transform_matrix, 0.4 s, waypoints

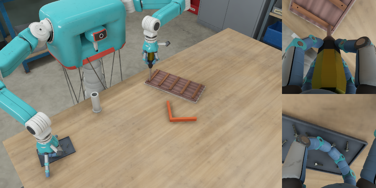R 468 -492 2, 0 0 -100, -59 -81 0, 0, tips 0 -5 111, 96 0 109, 0 7 111, -96 0 109. L 378 158 152, 1 0 -100, 100 8 1, 26, tips 0 21 120, 21 0 121, 0 -18 120, -19 0 120. Base. Camera 1157 -585 903, -55 48 -68, 66 75 0
right matrix: 0.809 -0.588 -0.001 0.468 -0.588 -0.809 0.001 -0.492 -0.001 0.000 -1.000 0.002; gripper: 0.000; thumb: 0.000 -0.005 0.111; index: 0.096 0.000 0.109; middle: 0.000 0.007 0.111; ring: -0.096 0.000 0.109
left matrix: -0.084 0.996 0.010 0.378 0.996 0.084 -0.003 0.158 -0.004 0.010 -1.000 0.152; gripper: 0.026; thumb: 0.000 0.021 0.120; index: 0.021 0.000 0.121; middle: 0.000 -0.018 0.120; ring: -0.019 0.000 0.120
base: 0.000 0.000 0.000

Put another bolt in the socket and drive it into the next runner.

right matrix: 0.812 -0.584 -0.001 0.468 -0.584 -0.812 0.000 -0.492 -0.001 0.001 -1.000 -0.001; thumb: 0.000 -0.002 0.108; index: 0.091 0.000 0.113; middle: 0.000 0.000 0.107; ring: -0.091 0.000 0.113
left matrix: -0.083 0.996 0.007 0.378 0.997 0.084 -0.001 0.158 -0.002 0.007 -1.000 0.147; gripper: 0.012; thumb: 0.001 -0.002 0.106; index: -0.018 0.003 0.091; middle: 0.006 0.015 0.095; ring: 0.014 0.003 0.095
